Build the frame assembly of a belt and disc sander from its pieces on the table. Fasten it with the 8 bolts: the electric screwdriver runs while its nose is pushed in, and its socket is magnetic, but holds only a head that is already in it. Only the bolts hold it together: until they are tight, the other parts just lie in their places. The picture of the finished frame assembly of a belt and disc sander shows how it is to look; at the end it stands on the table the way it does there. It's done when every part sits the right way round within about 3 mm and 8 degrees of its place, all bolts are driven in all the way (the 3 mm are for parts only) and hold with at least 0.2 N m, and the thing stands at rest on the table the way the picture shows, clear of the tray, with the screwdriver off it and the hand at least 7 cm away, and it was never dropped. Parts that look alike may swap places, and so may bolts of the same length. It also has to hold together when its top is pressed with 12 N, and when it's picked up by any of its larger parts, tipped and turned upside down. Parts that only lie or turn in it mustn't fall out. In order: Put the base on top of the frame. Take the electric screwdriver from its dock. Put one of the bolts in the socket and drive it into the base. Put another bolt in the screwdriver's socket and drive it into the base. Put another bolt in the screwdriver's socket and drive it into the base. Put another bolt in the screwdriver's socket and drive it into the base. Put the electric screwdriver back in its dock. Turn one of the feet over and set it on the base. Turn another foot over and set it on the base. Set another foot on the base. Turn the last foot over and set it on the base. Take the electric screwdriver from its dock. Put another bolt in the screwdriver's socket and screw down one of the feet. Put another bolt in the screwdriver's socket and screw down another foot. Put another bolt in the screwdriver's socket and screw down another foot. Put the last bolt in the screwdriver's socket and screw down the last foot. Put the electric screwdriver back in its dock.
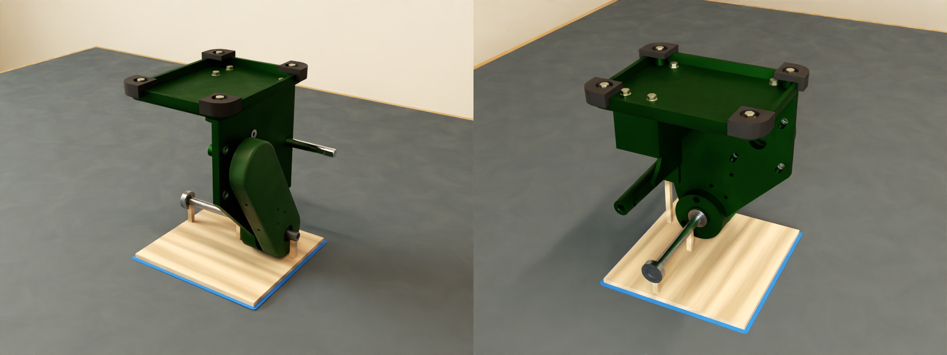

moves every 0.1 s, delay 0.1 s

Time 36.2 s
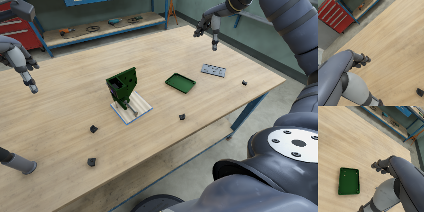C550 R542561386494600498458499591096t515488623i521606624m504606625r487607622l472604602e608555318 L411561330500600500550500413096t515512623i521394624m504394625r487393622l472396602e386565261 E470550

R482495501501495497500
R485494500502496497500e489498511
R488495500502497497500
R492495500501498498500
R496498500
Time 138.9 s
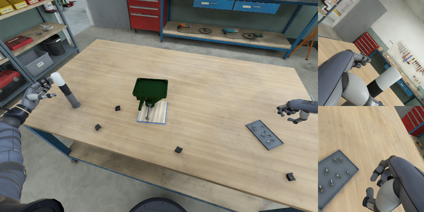C550 R649637347500600499443500582006t517532606i518562608m506544574r490540566l479539560e626577263 L368615379584495554554513417095t515508624i521399625m504397625r488397622l472398604e391606274 E507550

L509499506i500506500m500505500r500504500
L513499510t500499500i500501500r500503500l500501501
L518497513t500492501i500504501m500502500l500501501
L522497515t500484501i500508501m500505500e508504503
L524497516t500481500i500510501m500506500
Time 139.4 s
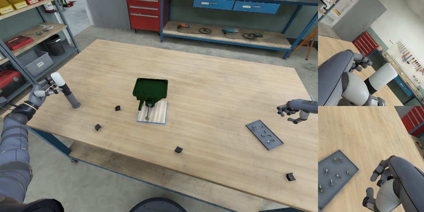C550 R649637347500600499443500582006t517532606i518562608m506544574r490540566l479539560e626577263 L376614385584496554554513417073t515495626i521408626m504405625r488405622l472404607e395609276 E507550

L523496516501500500500t500487499m500505500
L521498514t500513499i500494499m500498500
L518498512
L514499509
L511499507t500506499
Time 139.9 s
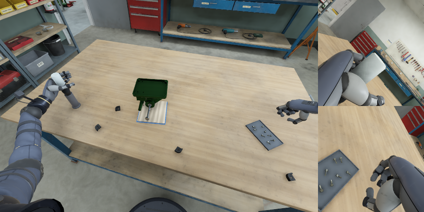C550 R649637347500600499443500582006t517532606i518562608m506544574r490540566l479539560e626577263 L387613392584495554554514417078t515499625i521406625m504406625r488405622l472404607e399611278 E507550

L508500504
L504500503
L502500501
L501500500
hold
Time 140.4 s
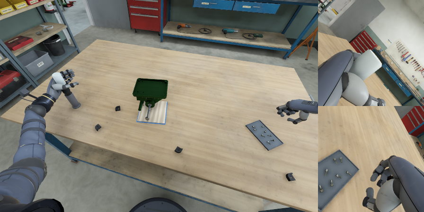C550 R649637347500600499443500582006t517532606i518562608m506544574r490540566l479539560e626577263 L389613393584495554554513417080t515501624i521406625m504405625r488405622l472404607e401611279 E507550

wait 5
Li500501500
Lt503493501i501515499m500506499r500501500
Lt509478500i500540486m500526492r500517498l501507502
Lt515454492i500553455m501551467r501549479l503534502
Lt514448484i500536445m501547446r502556451l506557481
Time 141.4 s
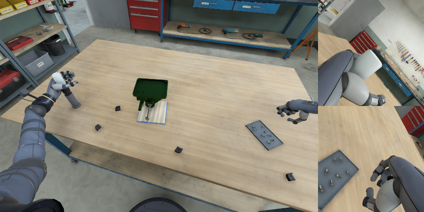C550 R649637347500600499443500582006t517532606i518562608m506544574r490540566l479539560e626577263 L389613393584495554554513417025t523480624i521446610m504433616r487426619l473415610e401611279 E507550

Lt510462483i500512458m501527448r503537445l505552453
Lt504475484i499499481r502511457l502524449
Lt503485487i500499486m500499484r500499480l500502466
Lt503490491i500498486m500498484r500498481l500495481
Lt502490491i500497485m500498483r500496480l500493479
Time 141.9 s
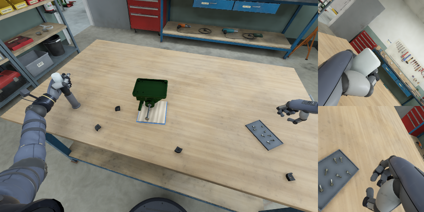C550 R649637347499600499443500582006t517532606i518562608m506544574r490540566l479539560e626577263 L389613393584495554554514417000t534440605i521461577m505461577r490465575l477467573e401611279 E507550

Lt501491492i500496484m500497482r500495479l500493477
Lt500491493i500493483m500496481r500494478
Lt500490493i500493480m500495480r500493477l501492478
Lt500489493i500493480r499492476l501492477
Li501492481m500494479
Lt501488493i500493479r499494477l501492476
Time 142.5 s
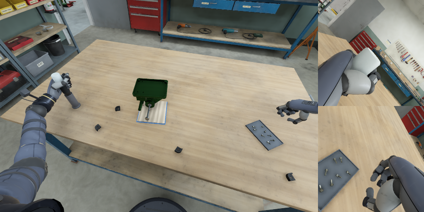C550 R649637347500600499443500582006t517532606i518562608m506544574r490540566l479539560e626577263 L390613393584494554554514417000t534439602i520461576m505462576r490465574l478468573e401611279 E507550

Li501493480m500494478r500494476
Lt500487493i500493478l501492475
Lt500486492i501493480m500494477r500494475
Li500493478l500490475
Lt500488493m500494476r499492473l501491474
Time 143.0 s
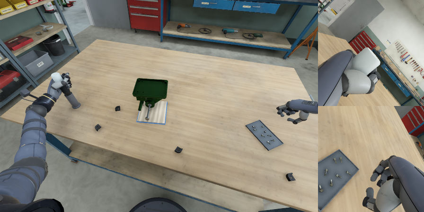C550 R649637347500600499443500582006t517532606i518562608m506544574r490540566l479539560e626577263 L390612393584494554554514417000t534439603i520462576m505462576r491466574l478469572e401611279 E507550

Li500493477m500494478r499492475l501491475
Li500493478m500494476r499492473l501491474
Li500493477r500491474
Lr500491473l501491473
Lr500491474
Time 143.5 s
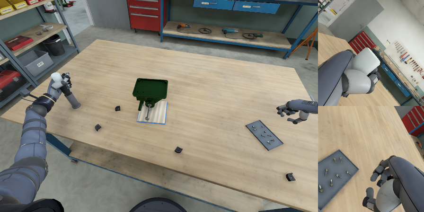C550 R649637347500600499443500582006t517532606i518562608m506544574r490540566l479539560e626577263 L390612394584494554554514417000t535439604i520463576m505463576r491467573l479470572e401611280 E507550

Lr499491473
Lr499491474
Lt499488493r499491473
Lr499491474
Lr499491473
Lr499491474
Lm501493476r499491473
Lr499491474
Lr500491473
Lm500493476r500491474
Lr500491473
Lm500493475r499491474
Lm500493476r499491473
Lr499491474
Lr499491473
Lr499491474
Lr499491473l500490474
Lr499491474
Lr499491473l500491474
Lr499490474l500491474
Lr500491473
Lt499488493r500490474
Lr500491473
Lr499490474l500491474
Lr499491473
hold
Lr499490474
hold
Lr499491473
Li501493477
Lr499490474
hold
Lm499493476r500490473
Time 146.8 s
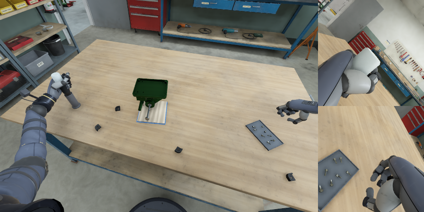C550 R649637347500600499443500582006t517532606i518562608m506544574r490540566l479539560e626577263 L390612394584494554554515417000t535440605i520463575m505464575r491468573l479471571e401611280 E507550

Lr500490474
hold
Li500492477m500493476r499491473
Lr499490474
hold
Lr499490473
Lr499490474
hold
Lr499490473
Lr499490474
hold
Lr499490473
Lr499490474
Rt500499500 L498500498
R495503501499504502500t500500501 L498497498r499490473
R490508502498508505500t500500501 L498491498r499490474
R487511503497512508500t500501500 L498479498
R487512502497514509500 L499468498l500490474e485496488
R487513503497514508500 L500461499t498487492r500490474
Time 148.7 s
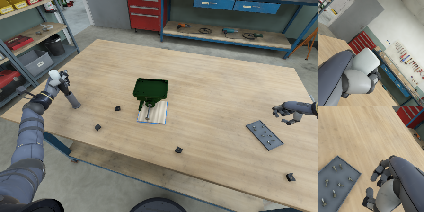C550 R644642349489599496458499591006t517532607i518562608m506544574r490540566l479539560e626580262 L389605393584494554554514417000t535440605i520463575m505464575r491468573l479471571e398611277 E507550

R487515503496514508500 L500457499r500490473
R490517502497512507500 L503456499r500490474
R494518501498508505500e496505503 L508458498499502501500
R497517500499504503500 L519463494500505500500r499490474
R499513500 L530469491500507500500t499487492
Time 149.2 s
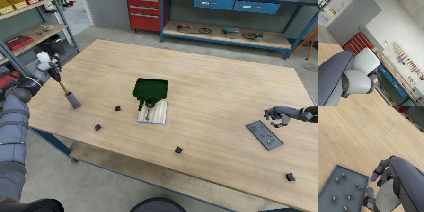C550 R639650350477597494475500597006t517532606i518562608m506544574r490540566l479539560e624584262 L392584393585494552553514416000t534440605i520463575m505464575r491468573l479471571e391606274 E507550

R500508499 L539474489500508501500e489494491
L543475488501509501500
L545478487500510500500i500492477
L545479488500510500500m501493476
R501500500 L545480488501510501500e494493502
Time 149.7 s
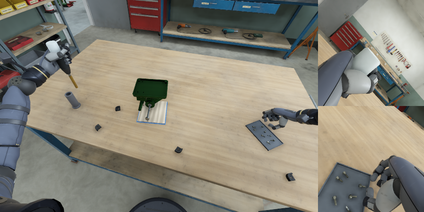C550 R639653350477597494475500597006t517532606i518562608m506544574r490540566l479539560e623585263 L417570386593493536537514408000t534440605i520464575m505464575r491469573l479471571e387604271 E507550

L545481488501510501500
L545481487501510500500t500487492
L545481487501510500500
L546482487500510501500
L547483487500510501500m500493476
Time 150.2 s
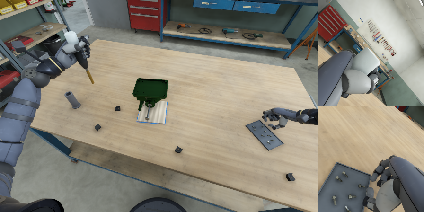C550 R639653350477597494475500597006t517532606i518562608m506544574r490540566l479539560e623585263 L440561379598491519520516403000t535440605i520464575m506464575r491469573l479471571e386602273 E507550

L547484487501510501500e501492514
L546484487501510500500t499487492
L546484487501510500500
L546486487501510501500i500492477l500490474
L546486486501510501500
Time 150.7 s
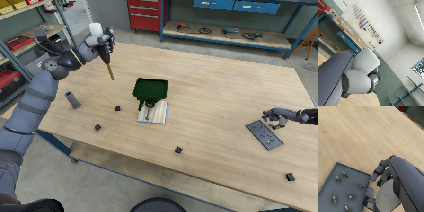C550 R639653350477597494475500597006t517532606i518562608m506544574r490540566l479539560e623585263 L466552371600491500501517402000t535439605i520464575m506464575r491469573l479471571e389599281 E507550

L546486486500509501500t498487492
L546486487501509501500m500492476
L544487488501509500500e515492523
L534490491500507500500
L521493494500504501500
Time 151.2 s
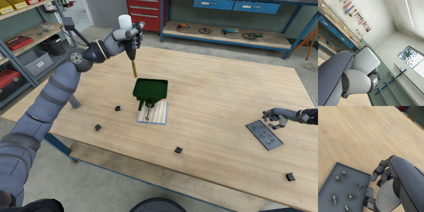C550 R639653350477597494475500597006t517532606i518562608m506544574r490540566l479539560e623585263 L493545363598490481483519403000t535439605i520464575m506464575r491469573l479472571e398596295 E507550

L509496497
hold
hold
Lt499487491m499492476
hold
hold
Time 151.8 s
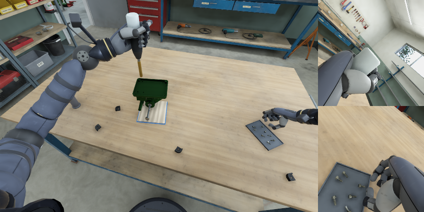C550 R639653350477597494475500597006t517532606i518562608m506544574r490540566l479539560e623585263 L495544362597490480482518403000t535439605i520464575m505464575r491469573l479472571e399595297 E507550

hold
Lm500492476
Lt499488493
hold
hold
Li501492477
hold
hold
hold
hold
Lm500492476
hold
hold
hold
Li500492477
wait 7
Lt498488493
hold
hold
hold
hold
R499500500
R498502499
R496505498500501500500
R494508498 Lt499488492
R494510498
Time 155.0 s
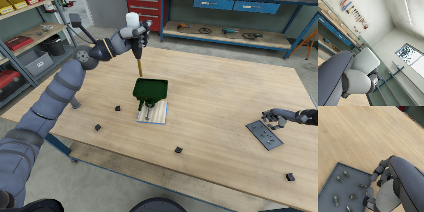C550 R638654349477597494476500597006t517532606i518562608m506544574r490540566l479539560e623586262 L495544362597490480482518403000t534439605i520464575m505464575r491469573l479472570e399595296 E507550

R496509498 Lm501492476
R498507499
R499505500 Lt499488493
R500503500 Lm500492476
hold
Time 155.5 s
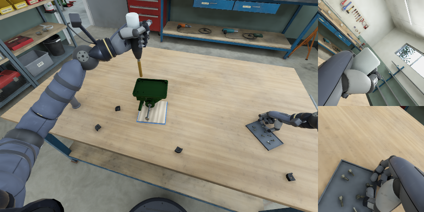C550 R636658349477597494476500597006t517532606i518562607m506544574r490540566l479539560e622588262 L495544362597490480482518403000t535439604i520464575m506464575r491469573l479472570e399595297 E507550

hold
Rt500502500i500498500
Rt500504500i500496500
Ri500496500
Rt500503500i501495500
Rt500502500i501495500
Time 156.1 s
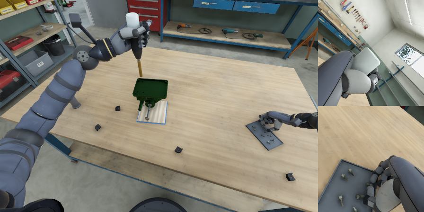C550 R636658349477597494476500597001t518535606i518558608m506544574r490540566l479539560e622588262 L495544362597490480482518403000t535439605i520464575m506464575r491469573l479472570e399595297 E507550

Ri501495500
R500498500t500497500i500495500
Rt500499500i500499500 Lm500492476
R500501499t500503498i500497498m500500498r500500498l500500498
R500500499t500508497i501495496m500500497r500500497l501500497
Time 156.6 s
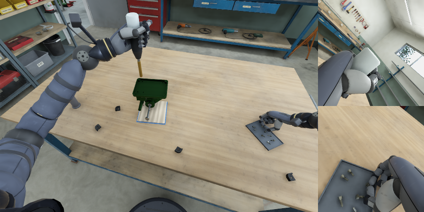C550 R636658349477597494476500597000t518536606i519552607m506544574r490540566l479539559e622588262 L495544362597490480482518403000t535439605i520464575m506464575r491469573l479472570e399595296 E507550

Rt500508496i501494496m500500497 L500500499500500500500
Rt501506498i501494497m500500497r500500497l501501497
Rm500500497r500500497
Ri501493496m500500497l500500498
Rt501506497m500500497r500500497l500500498
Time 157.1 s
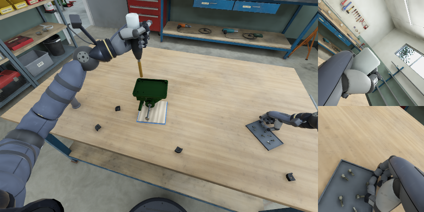C550 R636658349477597494476500597000t518538605i519552607m507544569r490540562l479540555e622588262 L495544362597490480482518403000t535439605i520464575m506464575r491469573l479472570e399596296 E507550

Rm500500497l500500498
Rm500500497r500501497l500501498
Rm500500497l500501498 Lm499492476
Rm500500497r500501498
Rm500501498r500501498
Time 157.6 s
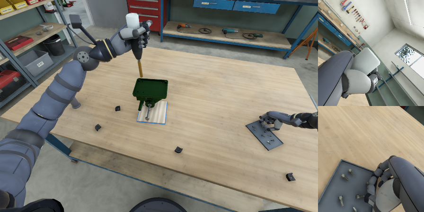C550 R636658349477597494476500597000t518538605i519552607m507544564r490541558l479541552e622588262 L495544362597490480482518403000t535439605i520464575m505464575r491469573l479472570e399596296 E507550

Rl500501499
Rm500501499r500501499 Lm500492476
Rr500502499
hold
hold
hold
hold
hold
hold
hold
hold
hold
Lm500492476
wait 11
Lt498488493
hold
hold
Lm501492476
hold
hold
Lm500492476
hold
Lt499488492
hold
R499498500t501507497i502492495 L501499499
R489489500497499504500t502512494i503488492m500500501 L512500493500504501500t499488493i501492477
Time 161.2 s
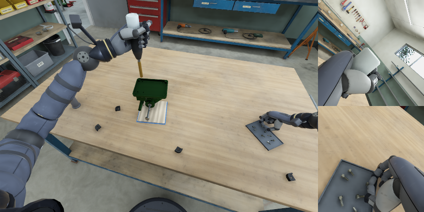C550 R636658349477597494476500597000t518538605i519552607m507545563r490543556l478542551e622588262 L495544362597490480482518403000t535439604i520464575m506464575r491469573l479472570e399596296 E507550

R476479500495497510500t502513493i503488491 L525500486501509501500
R467474501493495513500t502514493i503487491 L535501480501512501500
R463475502491495515500i503486490 L541502477500514501500
R460477501491495516500m500500499 L544503475500515502500
R458477501491495516500 L544503475501515502500r499490474
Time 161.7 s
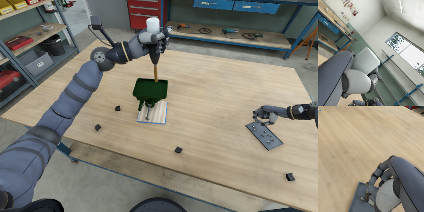C550 R619647349458589481469506595000t518539606i519552608m507545563r490543556l478542551e622586264 L512545352591490461463518409000t535439605i520464575m506465575r491469573l479472570e409598301 E507550

R457479502491495517500 L544503475501515501500
R456481502491495517500 L544504475501515501500
R456483502491495516500e489502516 L539503478500513501500e530497511
R456483502491495516500 L531502482500510502500i500492477
R456484502491495516500 L517501489501506502500
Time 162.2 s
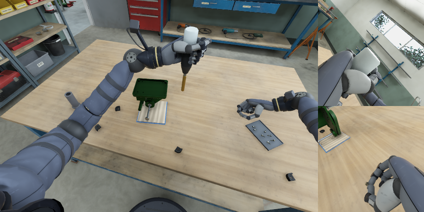C550 R594635349436567462457510590000t518539606i519552608m507545562r490543556l478542551e617587271 L535548338577491437439518423000t535439605i520464575m506465575r491469572l479472570e428600307 E507550

R455485502491495516500 L505500495m499492476
R455485502491495516500
R455485501491495516500
R455485500491495516500
R455485500491495516500e482508511 Lm500492476
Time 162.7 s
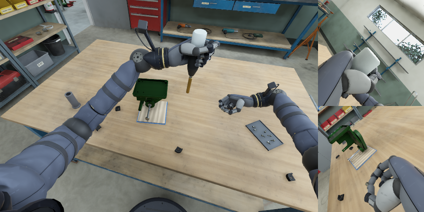C550 R569626350425538446446511583000t518539606i519552608m507545562r490543556l478542551e607591280 L538548336575492435437518425000t535439605i520464575m505465575r491469572l479472570e432600309 E507550

R455484499491495516500
R455483499491495516500
R456483498491495516500
R456482498491495516500
R457480498491495516500
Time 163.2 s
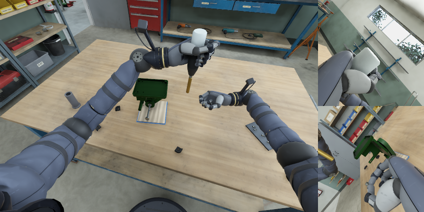C550 R544615349424504435435506576000t518539606i519551608m507545562r490543556l478542551e596597285 L538548336575492435437518425000t535439605i520464575m505465575r491469572l479472570e432600309 E507550

R458479497492495515500 L500499500
R465478495493497512500
R474478494495498508500e496507495
R485482494498499504500
R493487495
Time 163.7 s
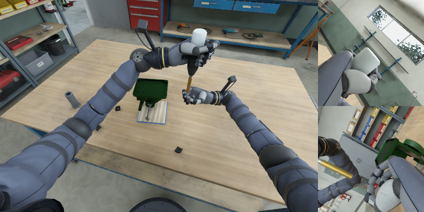C550 R525602346431479431429500570000t518539606i519551608m507545562r490543556l478542551e587603285 L538548337575492435437518425000t535439605i520464575m505465575r491469572l479472570e432600309 E507550

R497494497
hold
hold
Lm500492476
hold
hold
hold
Lt498487492
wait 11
Lt499487492
hold
hold
hold
hold
Lm501492476
hold
Lr500489474
Lm500492476
Lt499487491
hold
hold
hold
hold
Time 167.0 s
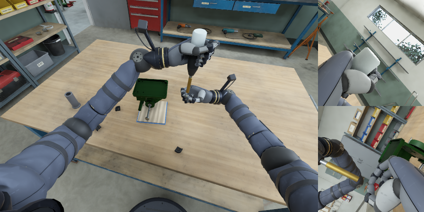C550 R525600346431479431429500571000t518539606i519551608m507545562r490543556l478542551e588604284 L538548337575492435437518425000t535439604i520464575m506465575r491469572l479472570e432600309 E507550

Lt498488493r499490474
hold
R500499500
R500496500
R500493501
R500492501500500499500 Lm500492476
R500492500
R500493499
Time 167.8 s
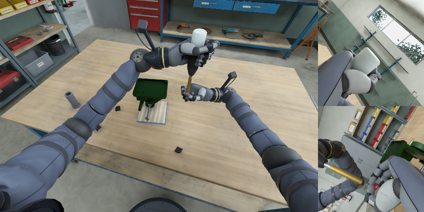C550 R525598346431479431429501571000t518539606i519551608m507545562r490543556l478542551e588603285 L538548337575492435437518425000t535439604i520464575m506465575r491469572l479472570e432600309 E507550

R500495499 Lm499492476
R500497500
R499498501
R499498500
R499499499 Lm500492476r499490474
